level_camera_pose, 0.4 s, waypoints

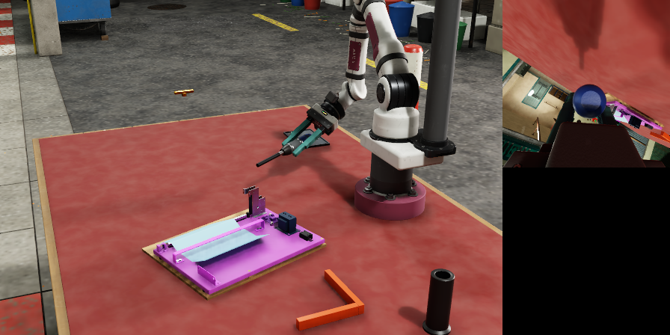R 99 606 1588, -73 51 -45, 67 40 -62, 29. Camera 1456, -1 38 92, 100 2 0
R525651647427551455567540438029

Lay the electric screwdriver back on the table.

R527659660417548472538514409000
